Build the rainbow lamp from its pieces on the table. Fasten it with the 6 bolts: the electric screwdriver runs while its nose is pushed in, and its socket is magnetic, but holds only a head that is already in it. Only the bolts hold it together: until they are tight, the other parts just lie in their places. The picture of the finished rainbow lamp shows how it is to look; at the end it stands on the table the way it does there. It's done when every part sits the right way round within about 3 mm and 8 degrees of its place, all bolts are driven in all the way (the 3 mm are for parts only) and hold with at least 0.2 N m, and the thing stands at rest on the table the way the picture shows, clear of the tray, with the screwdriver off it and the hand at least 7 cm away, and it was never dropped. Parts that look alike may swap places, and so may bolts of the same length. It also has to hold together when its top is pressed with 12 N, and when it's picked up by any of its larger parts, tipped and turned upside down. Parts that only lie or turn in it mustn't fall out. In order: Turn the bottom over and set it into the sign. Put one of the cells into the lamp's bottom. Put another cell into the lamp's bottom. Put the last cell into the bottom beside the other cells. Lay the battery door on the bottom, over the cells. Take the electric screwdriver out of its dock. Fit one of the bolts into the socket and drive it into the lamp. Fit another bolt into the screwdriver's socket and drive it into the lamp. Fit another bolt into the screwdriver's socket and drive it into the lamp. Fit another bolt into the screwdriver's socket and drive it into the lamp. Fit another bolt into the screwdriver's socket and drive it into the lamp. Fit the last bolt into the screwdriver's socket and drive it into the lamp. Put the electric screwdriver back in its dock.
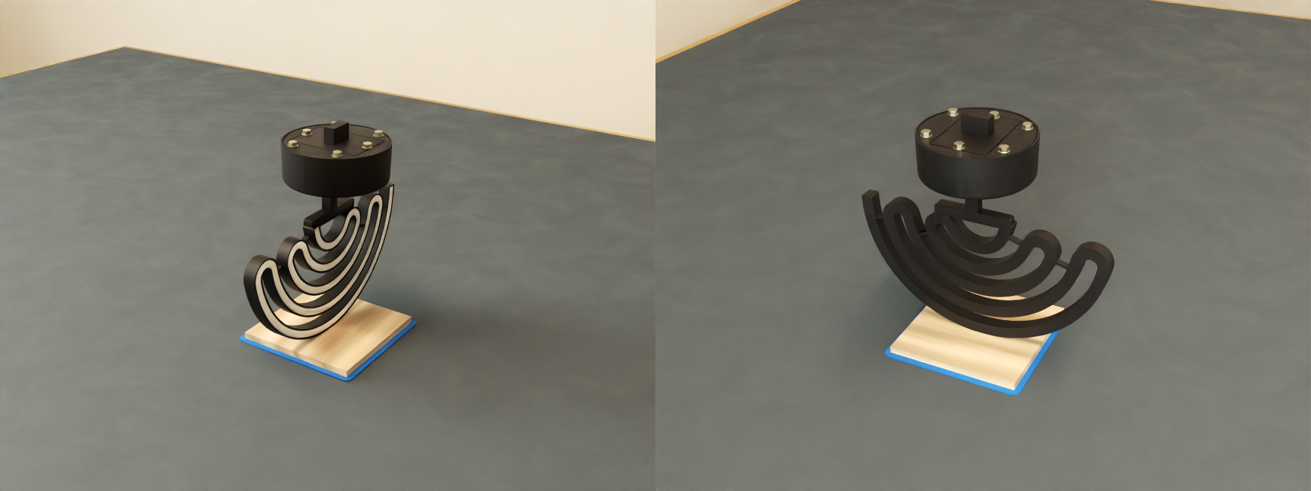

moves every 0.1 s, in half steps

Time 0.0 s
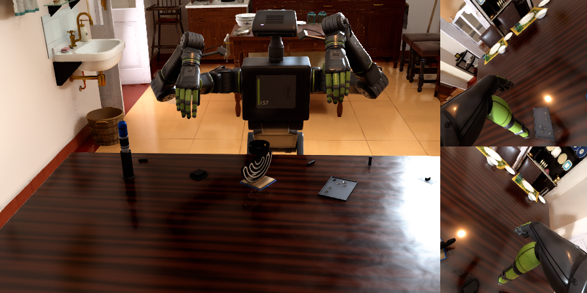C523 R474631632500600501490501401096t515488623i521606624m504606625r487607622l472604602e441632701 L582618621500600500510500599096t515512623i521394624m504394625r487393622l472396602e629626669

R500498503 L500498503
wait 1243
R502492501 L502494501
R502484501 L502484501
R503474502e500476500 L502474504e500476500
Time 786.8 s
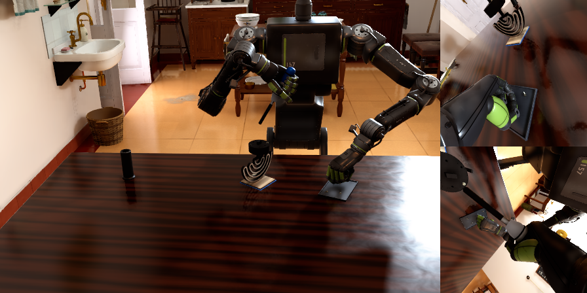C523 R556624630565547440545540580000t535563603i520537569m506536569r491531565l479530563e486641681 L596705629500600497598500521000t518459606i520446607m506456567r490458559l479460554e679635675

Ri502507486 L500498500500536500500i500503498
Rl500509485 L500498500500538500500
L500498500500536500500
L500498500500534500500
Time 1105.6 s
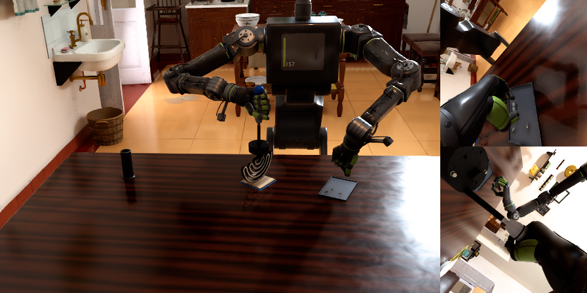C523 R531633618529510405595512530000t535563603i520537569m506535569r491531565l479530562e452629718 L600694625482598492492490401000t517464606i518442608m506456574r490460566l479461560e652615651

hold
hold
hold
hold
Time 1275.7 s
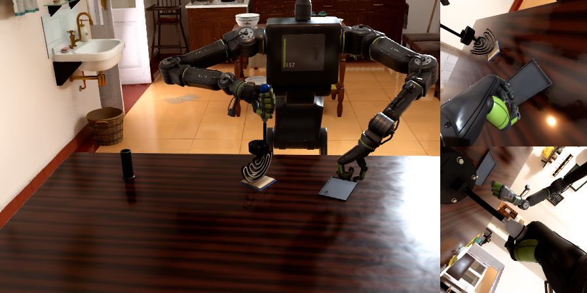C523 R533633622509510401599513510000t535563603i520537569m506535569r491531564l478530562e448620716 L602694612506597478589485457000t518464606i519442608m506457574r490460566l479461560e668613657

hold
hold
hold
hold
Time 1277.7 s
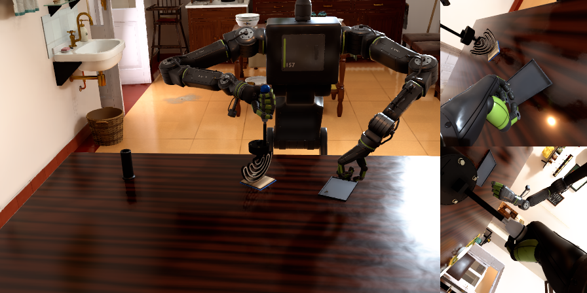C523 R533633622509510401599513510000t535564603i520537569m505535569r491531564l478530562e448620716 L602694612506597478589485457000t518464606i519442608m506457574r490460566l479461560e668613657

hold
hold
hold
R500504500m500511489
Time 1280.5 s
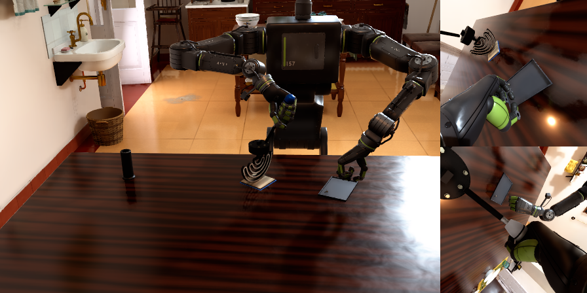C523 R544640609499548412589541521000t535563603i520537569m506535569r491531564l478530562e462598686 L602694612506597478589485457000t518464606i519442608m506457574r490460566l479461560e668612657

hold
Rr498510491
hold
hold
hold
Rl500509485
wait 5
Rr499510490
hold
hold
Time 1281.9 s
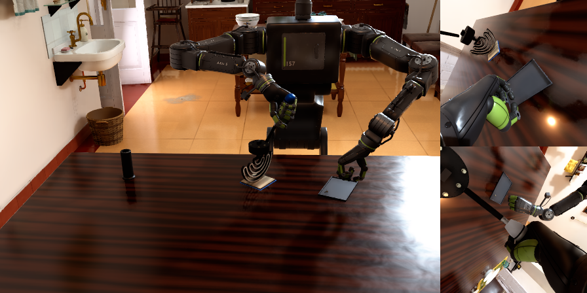C523 R545640609499548412589541521000t535563603i520537569m505535569r491531564l478530562e462598686 L602694612506597478589485457000t518464606i519442608m506457574r490460566l479461560e668612657

hold
Rl501509486
hold
Rr499510491
hold
hold
Rl500509486
hold
hold
hold
hold
hold
hold
hold
hold
hold
hold
hold
Rm499511490l500509487
Ri500507488
hold
hold
hold
hold
hold
hold
hold
Rm500511490
hold
hold
hold
hold
hold
Ri501507487
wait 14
Rl501509486
hold
hold
hold
hold
hold
hold
hold
hold
Rl500509486
hold
hold
Rm500511489
hold
hold
hold
hold
Rm500511490
hold
hold
hold
Ri501507488
hold
hold
hold
hold
Rl500509487
hold
hold
hold
hold
Rr498510491
hold
hold
hold
Rr499510491
hold
hold
Ri500507487m499511490
hold
hold
hold
hold
hold
Rl500509486
hold
Rm500511490
hold
hold
hold
hold
Rr499510491
Ri501507487
hold
hold
hold
hold
hold
hold
Rr500510490
hold
hold
hold
hold
hold
Rr499510491
hold
hold
Rr498510490
hold
hold
Rl501509486
hold
hold
hold
hold
hold
hold
Rm500511489
Rr499510491
hold
hold
Rl500509486
hold
hold
Rm500511490
hold
hold
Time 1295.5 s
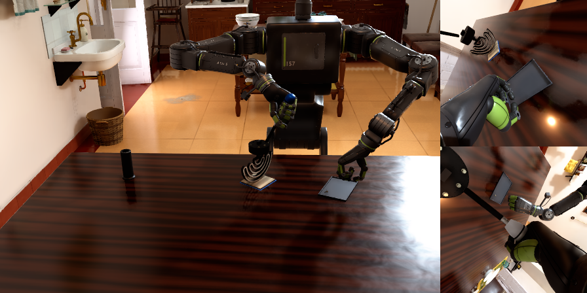C523 R545640609499548412589541521000t535563603i520537569m506535569r491531564l478530562e462598686 L602694612506597478589485457000t518464606i519442608m506457574r490460566l479461560e668612657

Le500510500
Re501494498 Le504526505
L500498503e505538511
Le502542514
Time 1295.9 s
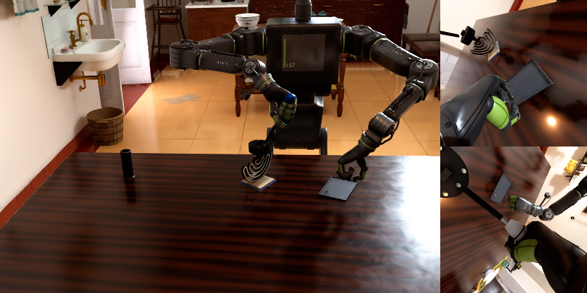C523 R545639609499547412589541521000t535563603i520537569m506535569r491531564l478530562e462598686 L602694612506597478589485457000t518464606i519442608m506457574r490460566l479461560e669616659

Le500544514
Le497544515
Le494546515
Le493544514
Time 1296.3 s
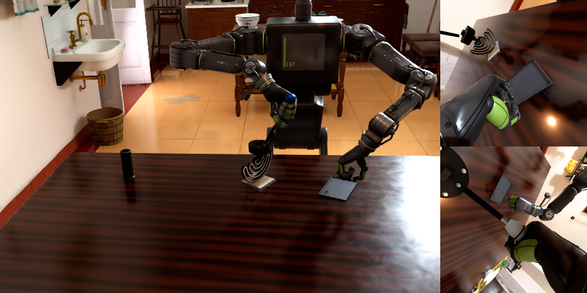C523 R545640609499548412589541521000t535563603i520537569m506535569r491531564l478530562e462597685 L602694612506597478589485457000t518464606i519442608m506457574r490460566l479461560e669626662

Le490544515
Le487544515
Le484544516
Le480544515
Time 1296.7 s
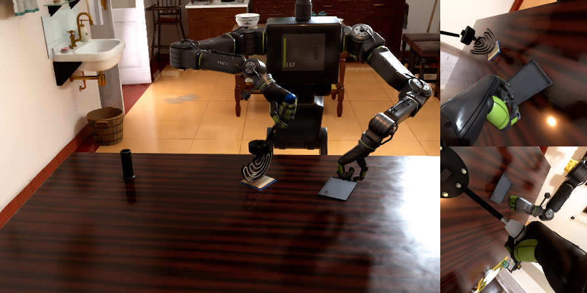C523 R545640609499548412589541521000t535563603i520537569m506535569r491531564l478530562e462597685 L602694612506597478589485457000t518464606i519442608m506457574r490460566l479461560e667636666

Le477542516
Le479534512
hold
hold
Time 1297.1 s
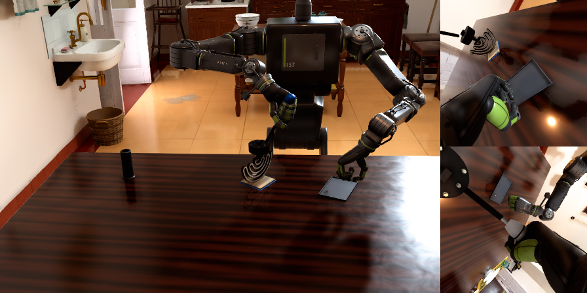C523 R545640609499548412589541521000t535563603i520537569m506535569r491531564l478530562e462598685 L602694612506597478589485457000t518464606i519442608m506457574r490460566l479461560e664643669

hold
Rm499511490
hold
hold
hold
hold
hold
Rm500511490r500510490
Rl500508486
hold
hold
Rr499510491
hold
hold
hold
hold
Rr498510491l500509486
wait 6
Rl501509486
hold
hold
hold
R497490500 L499498502500490500500
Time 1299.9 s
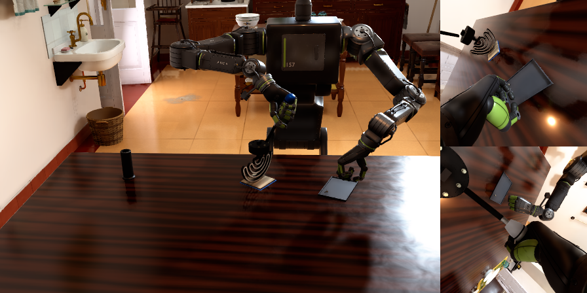C523 R545640609499548412589541521000t535563603i520537569m505535569r491531564l478530562e462597685 L602694612506597478589485457000t518464606i519442608m506457574r490460566l479461560e664643669

R493482500 L496498502500478500500
R484476499r499510490 L492496504500468503500
R476476500 L489498505502460504500
R470476501 L489498505502454504500
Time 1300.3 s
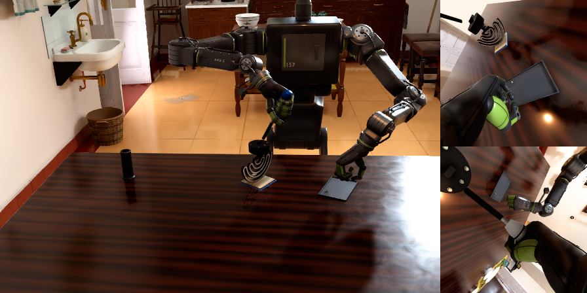C523 R541636608499548412589541521000t535563603i520537569m505535569r491531564l478530562e460596688 L601694613509598481597487479000t518464606i519442608m506457574r490460566l479461560e666644671

R467478502 L488498504502450501500
R471484504 L488498504502448501500
R478488504 L488500504502446504500
R488492504 L488498504502446504500
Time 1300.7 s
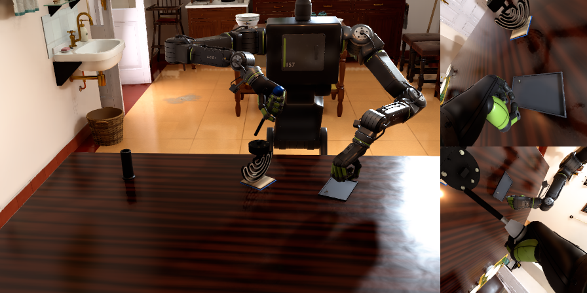C523 R535633609499548412589540521000t535563603i520537569m505535569r491531564l478530562e457594692 L598694613514598488598488518000t518464606i519442608m506457574r490460566l479461560e667648675

L488498504502446504500
Rl500509486 L488498504500446503500
L488500506500446503500
Rr499510491 L487498505502446504500
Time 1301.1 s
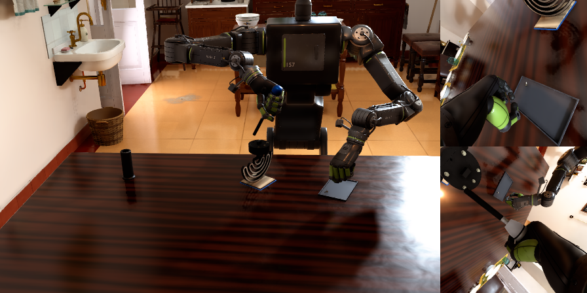C523 R534632609499548412589541521000t535563603i520537569m505535569r491531564l478530562e457594692 L596695614515599495582490556000t518464606i519442608m506457574r490460566l479461560e665652678

L487498505502446504500
L488498506503446502500
L488500506503446502500
L487500505500446503500
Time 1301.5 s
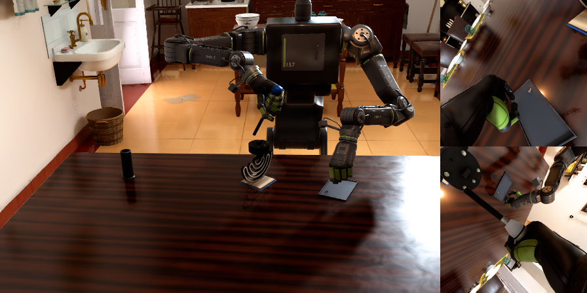C523 R534632609499548412589541521000t535563603i520537569m505535569r491531564l478530562e457594692 L593695615513599504553490584000t518464606i519442608m506457574r490460566l479461560e659657680

L487498505500446503500
L488498506503446502500
L489498505503446502500
L489500505502448501500
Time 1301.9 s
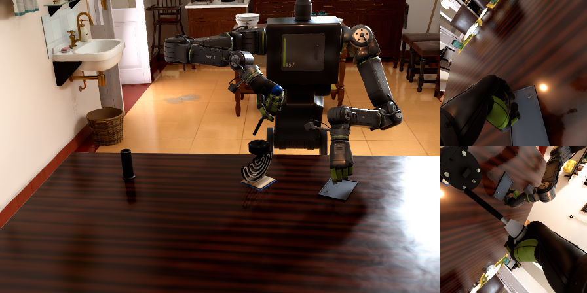C523 R534632609499548412589541521000t535563603i520537569m505535569r491531564l478530562e457594692 L590695616508599510514489598000t518464606i519442608m506457574r490460566l479461560e649662682

L487500505502448501500
L487498505502446504500
L488498506502448504500
L488504506502454501500
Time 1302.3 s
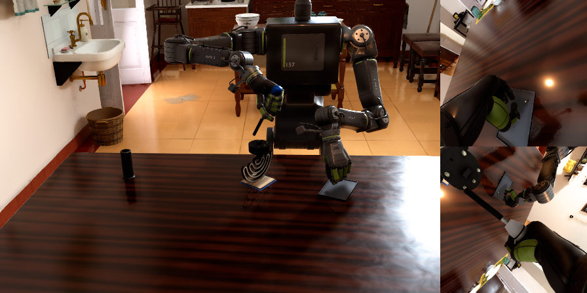C523 R534632609499548412589541521000t535563603i520537569m505535569r491531564l478530562e457594692 L586695617500599513474488596000t518464606i519442608m506457574r490460566l479461560e637664682

L489506505502460501500
L495508504502470501500
L498510503502478501500
L498508503500488500500
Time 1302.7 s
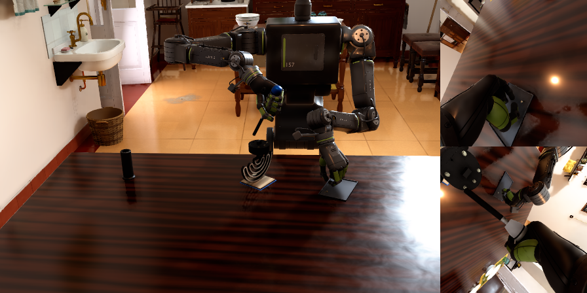C523 R534632609499548412589540521000t535563603i520537569m505535569r491531564l478530562e457594692 L584697618496599514452486586000t518464606i519442608m506457574r490460566l479461560e629665683

L500506503500496500500
L502504501500498500500
hold
hold
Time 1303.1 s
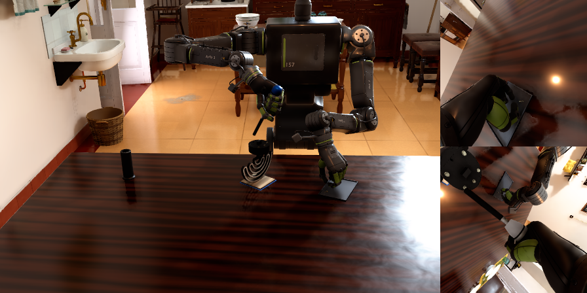C523 R534632609499548412589540521000t535563603i520537569m505535569r491531564l478530562e457594692 L584699618496599514449486585000t518464606i519442608m506457574r490460566l479461560e629665683

hold
Rm500511490
hold
hold
hold
hold
hold
hold
hold
hold
hold
hold
hold
hold
hold
hold
hold
hold
Rl500509487
hold
hold
hold
hold
hold
hold
hold
hold
hold
hold
hold
hold
hold
hold
hold
hold
hold
hold
Rm499511490
hold
hold
hold
hold
Rm500511490
hold
hold
hold
Rl501509486
hold
hold
Rl500509486
hold
hold
hold
Ri500507488
hold
hold
hold
hold
hold
hold
hold
hold
hold
hold
hold
hold
hold
hold
Ri501507487
hold
Rm500511490
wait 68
Rm499511490
hold
hold
hold
Rl499508486
hold
hold
hold
Rl501509486
hold
Rm500511490
hold
hold
hold
hold
hold
hold
hold
hold
hold
hold
hold
hold
hold
hold
hold
hold
Rm500511490
hold
hold
hold
Rl501509486
hold
hold
hold
hold
hold
hold
hold
hold
hold
hold
hold
hold
Rl500509486
hold
hold
hold
hold
hold
hold
hold
hold
L502502501
L499512502500502500500
L496520499
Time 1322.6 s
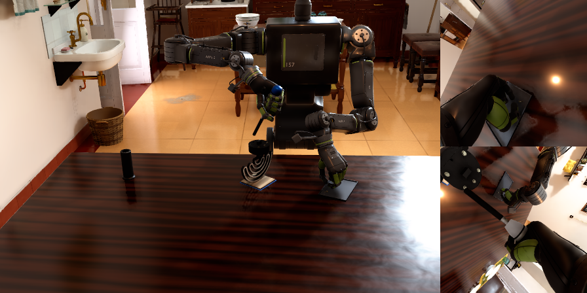C523 R534632609499548412589541521000t535563603i520537569m506535569r491531564l478530562e457594692 L584700618496599514450486585000t518464606i519442608m506457574r490460566l479461560e629665683

L494524498500502500500
L494522498
L497518500
L502512501i500501500
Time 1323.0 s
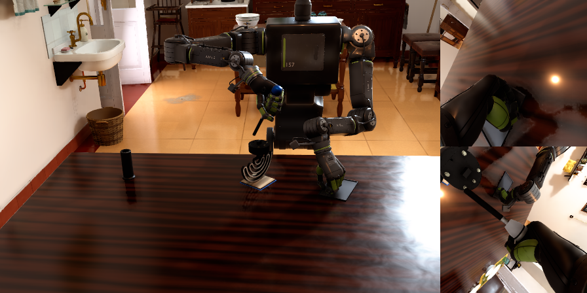C523 R534632609499548412589540521000t535563603i520537569m506535569r491531564l478530562e457594692 L582705617497599514451486586000t518464606i519442608m506457574r490460566l479461560e627666684

L503508502t500497499i500503499m500500498r500500498l500499498
L503504502m500500497r500500497l501500497
Lm500500497r500500497l501500497
Lt500498499i500501500m500500497r500500497l501500497
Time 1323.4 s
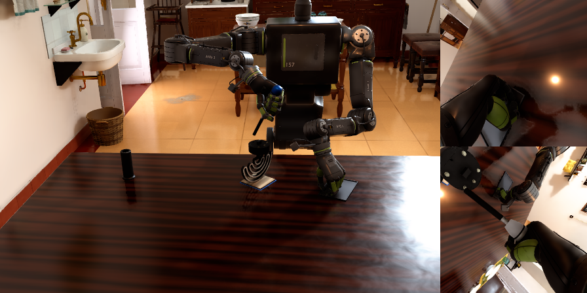C523 R534632609499548412589541521000t535563603i520537569m506535569r491531564l478530562e457594692 L582706617496599514451486586000t518461606i519445606m506457572r490460563l479461557e627666684

Lm500500497r500500497
Li500501500m500500497l500499498
Lt500499500m500500497r500499498
Li500501500m500499498l500499499
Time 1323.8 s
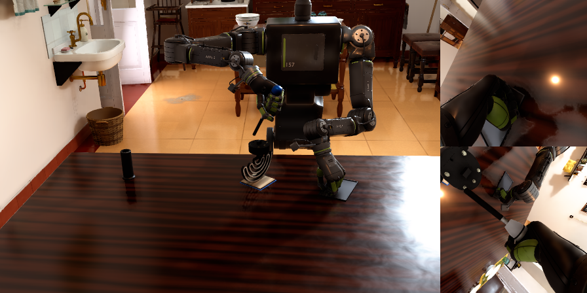C523 R534632609499548412589540521000t535563603i520537569m506535569r491531564l478530562e457594692 L582706617496599514451486586000t518460605i519446606m506457568r490460561l479460555e627666684

Lm500499498l500499499
Lr500499499
Li500501500
hold
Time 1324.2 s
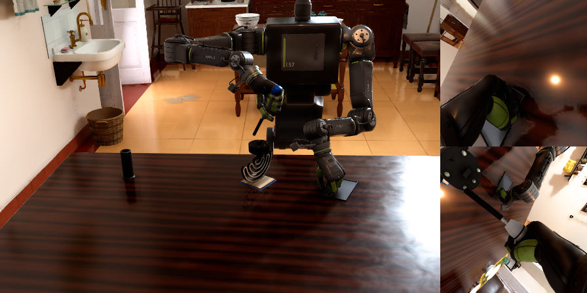C523 R534632609499548412589540521000t535563603i520537569m506535569r491531564l478530562e457594692 L582706617496599514451486586000t518460605i519446606m506456566r490459560l479459554e627666684

Lt500498499
hold
hold
hold
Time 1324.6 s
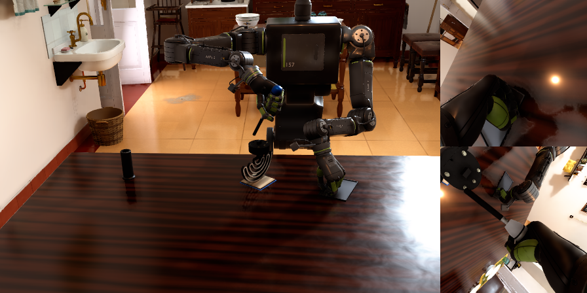C523 R534632609499548412589541521000t535563603i520537569m506535569r491531564l478530562e457594692 L582706617496599514451486586000t517460605i519446606m506456566r490459559l479459554e627666684

hold
hold
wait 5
Rr499510490 L502500504500502500500
L503498502
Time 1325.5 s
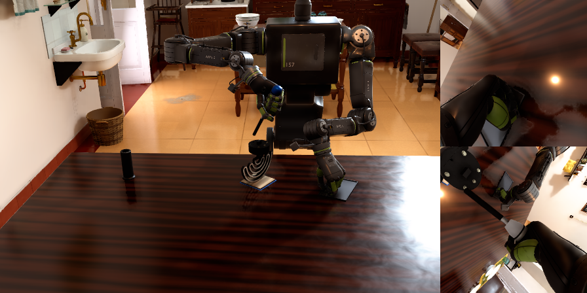C523 R534632609499548412589540521000t535563603i520537569m506535569r491531564l478530562e457594692 L582706617497599514451486586000t517460605i519446606m506456566r490459559l479459554e628666684

L507496505496510499500
L513496506491520499500
L516498509488528496500i500501500e546504508
L519498508486532495500
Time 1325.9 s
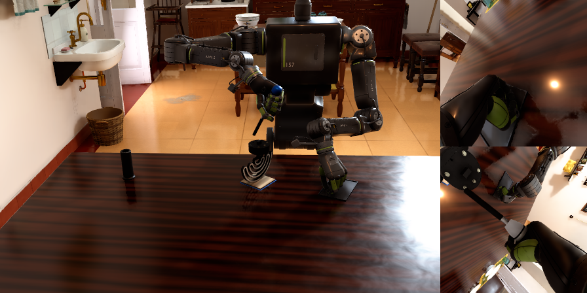C523 R534632609499548412589540521000t535563603i520537569m506535569r491531564l478530562e457594692 L585706618501600507466494594000t518459605i519446606m506456566r490459559l479459554e634667686

L518498510488532496500
L515498510492534497500i500501500
L513498509494536498500
L511498508497536500500
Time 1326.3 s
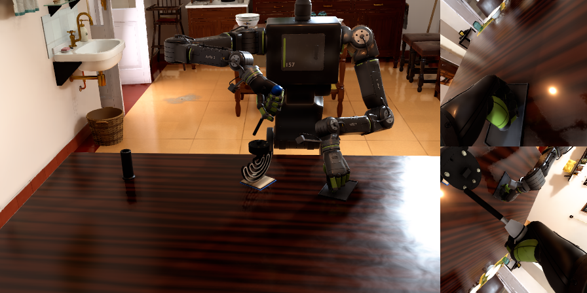C523 R534632609499548412589540521000t535563603i520537569m506535569r491531564l478530562e457594692 L588706619504600500492500600000t518459605i519447607m506456566r490459559l479459554e645667689

L511498508499534502500i500501500
Rr499510491 L510498507499534502500
L509498508500536500500
L509498508500536500500
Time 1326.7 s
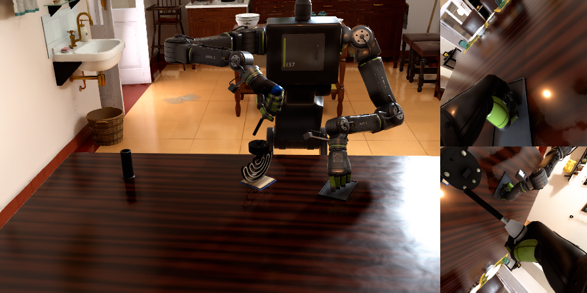C523 R534632609499548412589541521000t535563603i520537569m506535569r491531564l478530562e457594692 L590706621504600499519500598000t518459605i519447607m506456566r490459559l479459554e655665689

L498498499499488502500
hold
hold
hold
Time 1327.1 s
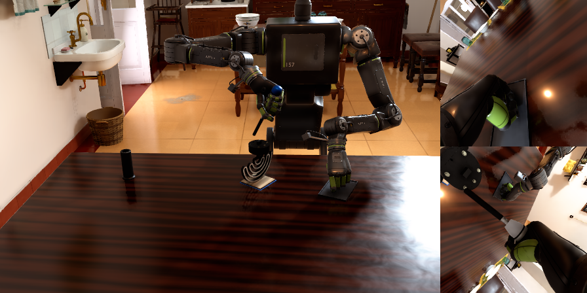C523 R534632609499548412589540521000t535563603i520537569m506535569r491531564l478530562e457594692 L589706620503600499511501599000t518459605i519447607m506456566r490459559l479459554e653666690

hold
Rm500511489 L502498501500500500500
hold
L502498504500510500500
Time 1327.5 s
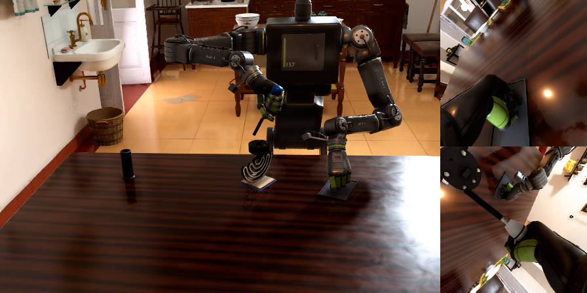C523 R534632609499548412589541521000t535563603i520537569m506535569r491531564l478530562e457594692 L589706620503600499512500599000t518459605i519447607m506456566r490459559l479459554e653666690

L505498506500522500500
L508498506500528500500
Ri501507488 L508498506500530500500
L508498506500530500500
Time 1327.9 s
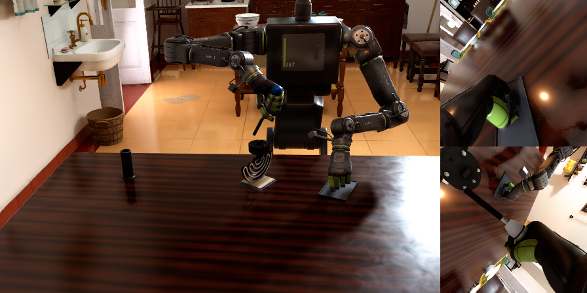C523 R534632609499548412589541521000t535563603i520537569m506535569r491531564l478530562e457594692 L590706621504600498533500594000t518459605i519447607m506456566r490459559l479459554e659663689

L508498506502528501500
Rm499511490 L507498507502528501500
L507498507500530500500
L507498505499532502500
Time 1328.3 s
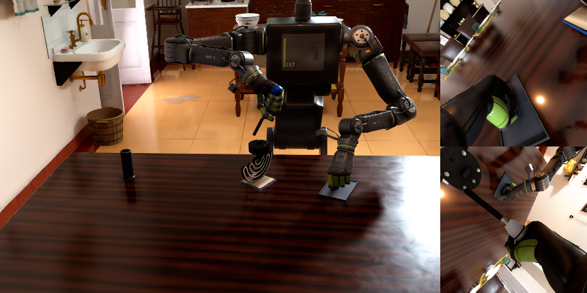C523 R534632609499548412589541521000t535563603i520537569m505535569r491531564l478530562e457594692 L592706622503600498554500584000t518459605i519447607m506456566r490459559l479459554e665659688

L507498505499534502500
L507498505500536500500
Rm500511490 L505498506500536500500
L503498507502536501500
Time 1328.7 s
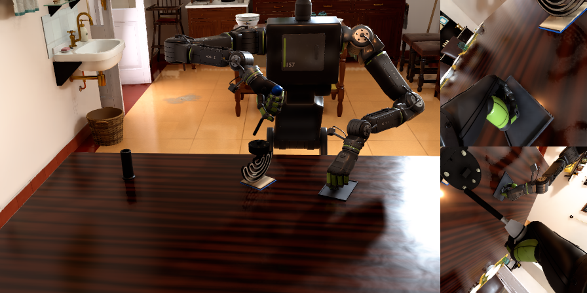C523 R534632609499548412589541521000t535563603i520537569m505535569r491531564l478530562e457594692 L593706623503600497575500567000t518459605i519447607m506456566r490459559l479459554e670654686

L504498505502536501500
L507498505500536500500
L505498506500536500500e512474479
L505496506500536500500
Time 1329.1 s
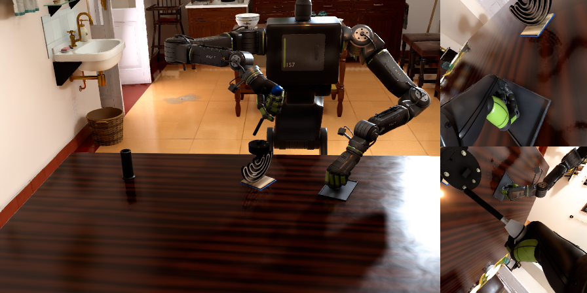C523 R534632609499548412589541521000t535563603i520537569m505535569r491531564l478530562e457595692 L594706624502600497590500543000t518459605i519447607m506456566r490459559l479459554e673649681

L507498505500536500500
L504498505500536500500
L504498505500536500500
L504496505502536501500
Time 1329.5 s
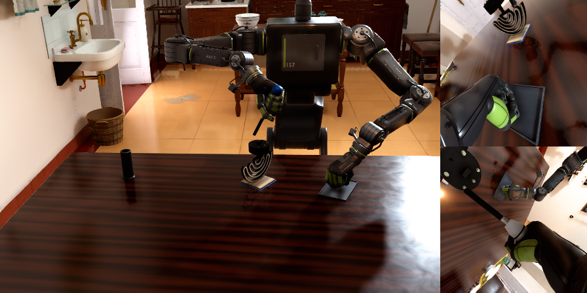C523 R534632609499548412589541521000t535563603i520537569m505535569r491531564l478530562e457595692 L595706625501600497599500517000t518459605i519447607m506456566r490459559l479459554e673646678

L504496505502536501500
L504498505499536502500
Ri500507487 L505498506500536500500
L504496505500536500500
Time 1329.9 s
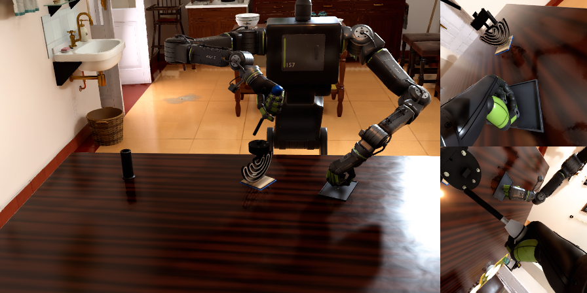C523 R534632609499548412589541521000t535564603i520537569m505535569r491531564l478530562e457595692 L595706625500600497599500489000t518459605i519447607m506456566r490459559l479459554e671645675

L504498505500536500500
L504498505500532500500t501500500m500500501r500500501
L504498505500528500500t500503501i500498500m500499503r500501503l501501503
L504498505500516500500t500505501i499495501m500499505r500501505l500501503
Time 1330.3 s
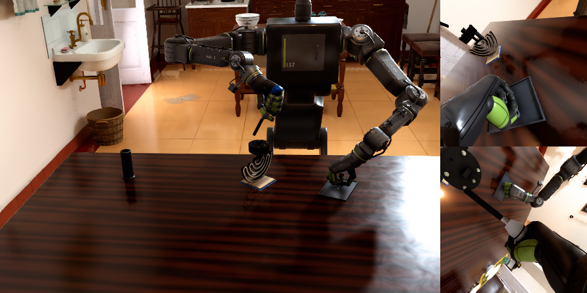C523 R534632609499548412589541521000t535564602i520537569m505535569r491531564l478530562e457595692 L596706626499600497594500467000t518461605i519446607m506456568r490459561l479460555e667644672

L500498503500506500500r500500504
Rr498510491 L500494503m500500503r499500503l500500502
L502492501m500500502r500500502
L500482497l500500502
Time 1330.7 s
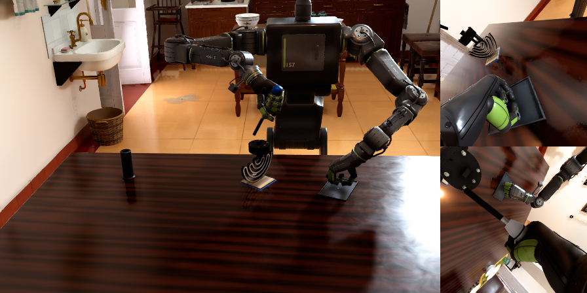C523 R534632609499548412589541521000t535564602i520537569m505535569r490531564l478530562e457595692 L596705626499600497594500466001t518464606i518442608m506455572r490460565l479460558e667644671

L496472492m500500502
L495470489
L495474489m500501501l500501501
L496484492m500501501
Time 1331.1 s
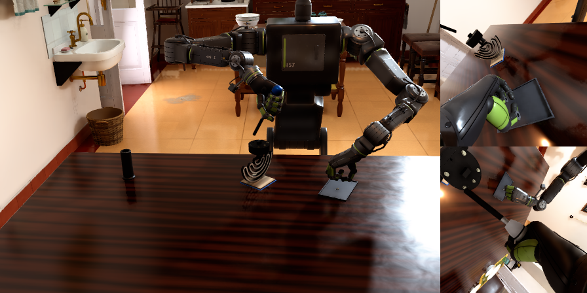C523 R534632609499548412589541521000t535564602i520537569m505535569r490531564l478530562e457595692 L595699623498600497594500466001t518464606i518442608m506456573r490460566l478461559e666642669

Ri501507487r499510490
L502498501
hold
hold
Rr499510491
hold
hold
hold
hold
hold
hold
hold
hold
hold
hold
Rm500511490
hold
hold
hold
hold
hold
hold
Rr500510491
hold
hold
hold
hold
hold
Rr499510491
hold
hold
Rr498510490
hold
hold
hold
hold
hold
Rr499510491
hold
hold
hold
hold
hold
hold
hold
hold
hold
hold
hold
hold
hold
hold
hold
hold
hold
hold
hold
Rm499511490
hold
hold
hold
hold
hold
hold
hold
Rm500511490
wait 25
Rm500511490r500510490
hold
Ri500507488
hold
Rr499510491
hold
hold
hold
hold
hold
Ri501507488r498510491
hold
hold
hold
hold
hold
hold
hold
hold
hold
hold
Rr499510490
hold
hold
Ri501507487
hold
hold
hold
hold
hold
hold
hold
hold
hold
hold
hold
hold
hold
hold
Rr499510491
hold
hold
hold
hold
hold
hold
hold
hold
Ri500507487
hold
hold
hold
hold
hold
hold
hold
hold
hold
hold
hold
hold
hold
hold
hold
hold
Ri501507488
hold
hold
hold
hold
hold
hold
hold
hold
hold
hold
Ri501507487
hold
hold
hold
hold
Rm499511490
hold
hold
hold
hold
hold
hold
hold
hold
hold
hold
hold
hold
Rm500511490
hold
hold
Ri500507487
hold
hold
hold
hold
hold
hold
hold
hold
hold
hold
hold
hold
Rl500508486
hold
Ri501507487
hold
hold
hold
Rm500512491
hold
hold
